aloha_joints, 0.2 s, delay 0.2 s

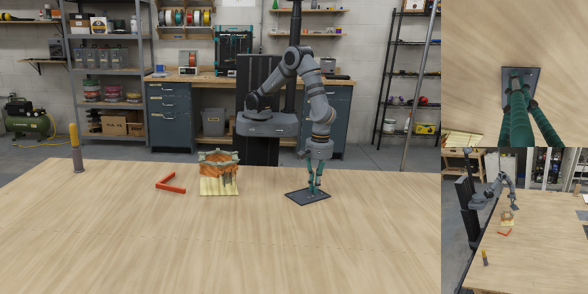R joints -2 -37 38 113 -9 33 -139, 485 226 15, 0 0 -100, 17 99 0, 9. Torso joints 679. Base. Camera 1678 -31 595, -94 -9 -33, -10 100 0
[-0.038, -0.649, 0.670, 1.981, -0.152, 0.572, -2.425, 0.07, 0.679, 0.000, 0.000, 0.000]

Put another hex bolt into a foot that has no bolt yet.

[-0.039, -0.647, 0.657, 1.978, -0.157, 0.591, -2.431, 0.04, 0.679, 0.000, 0.000, 0.000]
